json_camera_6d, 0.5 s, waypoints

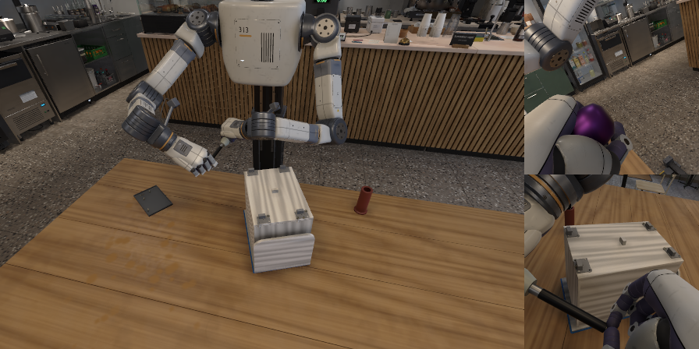R -170 -22 800, 21 46 86, 88 29 -37, 0, tips 18 41 106, 20 53 108, 6 45 63, -10 43 56, -22 42 51. L -99 -128 936, -13 40 91, 83 55 -12, 0, tips 37 -65 101, 20 -35 72, 5 -34 71, -9 -32 64, -22 -31 61. Base. Camera 712, 0 -79 -62
{"right": {"position": [-0.170, -0.022, 0.800], "rotation": [0.422, -0.837, 0.349, 0.882, 0.290, -0.371], "gripper": 0.000, "thumb": [0.018, 0.041, 0.106], "index": [0.020, 0.053, 0.108], "middle": [0.006, 0.045, 0.063], "ring": [-0.010, 0.043, 0.056], "little": [-0.022, 0.042, 0.051]}, "left": {"position": [-0.099, -0.128, 0.936], "rotation": [0.549, -0.737, 0.395, 0.827, 0.549, -0.125], "gripper": 0.000, "thumb": [0.037, -0.065, 0.101], "index": [0.020, -0.035, 0.072], "middle": [0.005, -0.034, 0.071], "ring": [-0.009, -0.032, 0.064], "little": [-0.022, -0.031, 0.061]}, "base": [0.000, 0.000, 0.000]}

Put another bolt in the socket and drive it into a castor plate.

{"right": {"position": [-0.171, -0.018, 0.799], "rotation": [0.419, -0.839, 0.349, 0.884, 0.288, -0.368], "gripper": 0.000, "thumb": [0.020, 0.053, 0.098], "index": [0.021, 0.043, 0.101], "middle": [0.006, 0.045, 0.063], "ring": [-0.010, 0.043, 0.056], "little": [-0.022, 0.042, 0.052]}, "left": {"position": [-0.099, -0.127, 0.934], "rotation": [0.545, -0.740, 0.395, 0.829, 0.545, -0.122], "gripper": 0.000, "thumb": [0.034, -0.070, 0.098], "index": [0.021, -0.043, 0.054], "middle": [0.007, -0.045, 0.058], "ring": [-0.010, -0.042, 0.055], "little": [-0.023, -0.042, 0.049]}, "base": [0.000, 0.000, 0.000]}
